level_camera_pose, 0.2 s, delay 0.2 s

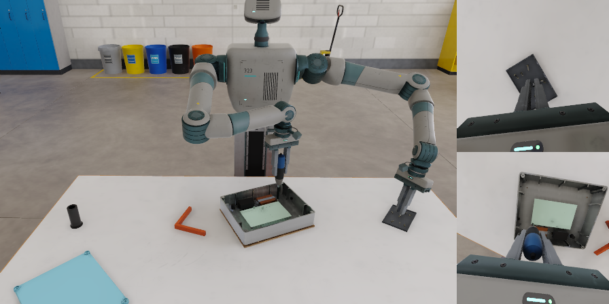R 207 717 1216, 0 100 0, -93 0 -38, 37. L 698 856 1134, -19 98 -9, -48 -1 88, 10. Base. Camera 896, 0 46 89, 100 1 0
R552679554500600500407500462037 L675714533481598491452499588010 B500500500

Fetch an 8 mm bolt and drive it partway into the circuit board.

R552681554500600500407500462000 L675714533481598490452499588010
